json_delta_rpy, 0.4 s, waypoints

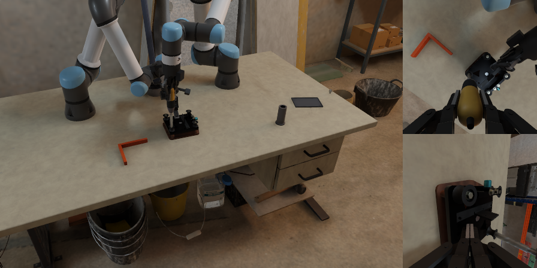R 341 -4 820, 72 -6 -69, 69 -5 72, 0. L 438 -59 991, -6 -4 -100, -64 77 0, 34. Camera 1672 -469 1715, -74 33 -59, 40 91 1

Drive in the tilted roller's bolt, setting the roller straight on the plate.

{"right": {"position": {"x": 1.0, "y": 0.2, "z": -4.0}, "rotation": {"roll": -0.1, "pitch": 0.3, "yaw": 0.0}}, "left": {"position": {"x": -0.3, "y": 0.9, "z": -4.1}, "rotation": {"roll": 0.6, "pitch": 0.4, "yaw": 0.0}, "grip": 0.29}}
